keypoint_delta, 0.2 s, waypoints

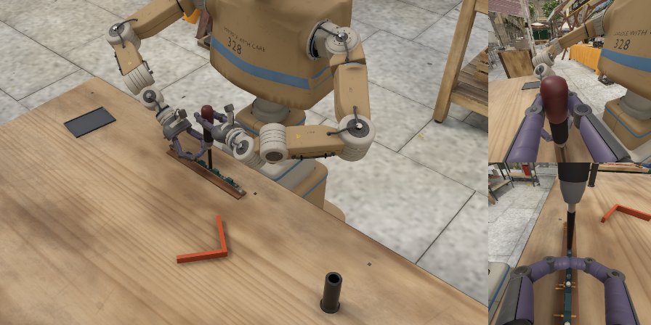R -144 1122 1269, 64 50 -58, -67 0 -74, 0, tips 0 -6 130, 0 5 130. L -104 955 1264, -46 13 88, 88 -1 47, 12, tips 0 -8 150, 0 -37 157. Base. Camera 1178, -1 67 74, 100 1 0

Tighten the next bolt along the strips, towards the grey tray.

R500500500501500500501500500t500501499i500496498 L501501500488501494510501505t506451460i494561484 B500500500
